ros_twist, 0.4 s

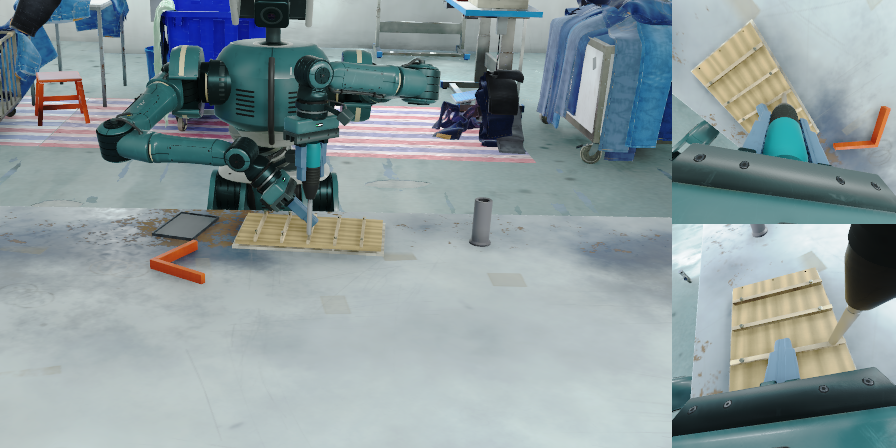R 449 100 40, 8 73 -68, 99 -10 0, 0. L 510 94 167, 1 -1 -100, 62 -78 1, 38. Base. Camera 2244 73 705, -94 4 -35, 3 100 3

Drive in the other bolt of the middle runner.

right_twist: {linear: {x: 0.000, y: 0.000, z: 0.000}, angular: {x: 0.00, y: 0.00, z: 0.00}}
right_gripper: {position: 0.000}
left_twist: {linear: {x: 0.000, y: 0.000, z: 0.000}, angular: {x: 0.00, y: 0.00, z: 0.00}}
left_gripper: {position: 0.028}
cmd_vel: {linear: {x: 0.000, y: 0.000}, angular: {z: 0.000}}
